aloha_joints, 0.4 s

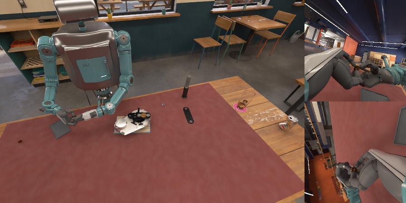R joints -9 20 1 108 92 -48 74, 426 -154 141, 32 88 34, 57 11 -82, 7, tips 17 32 106, 18 63 107, 7 45 63. L joints 25 -1 -38 72 110 -38 -45, 428 -164 136, -24 -92 -29, -79 36 -50, 7, tips 17 -31 106, 18 -63 107, 7 -44 67. Torso joints 314. Base. Camera 1103 136 850, -67 21 -71, 29 96 1
[0.432, -0.023, -0.667, 1.255, 1.923, -0.664, -0.787, 0.07, 0.017, -0.031, 0.106, 0.018, -0.063, 0.107, 0.007, -0.044, 0.067, -0.155, 0.357, 0.020, 1.880, 1.607, -0.845, 1.296, 0.08, 0.017, 0.032, 0.106, 0.018, 0.063, 0.107, 0.007, 0.045, 0.063, 0.314, 0.000, 0.000, 0.000]

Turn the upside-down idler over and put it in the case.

[0.431, -0.025, -0.667, 1.253, 1.923, -0.664, -0.789, 0.04, 0.018, -0.033, 0.105, 0.019, -0.060, 0.106, 0.007, -0.044, 0.067, -0.154, 0.357, 0.018, 1.881, 1.605, -0.844, 1.298, 0.00, 0.018, 0.037, 0.104, 0.019, 0.059, 0.105, 0.007, 0.045, 0.063, 0.314, 0.000, 0.000, 0.000]
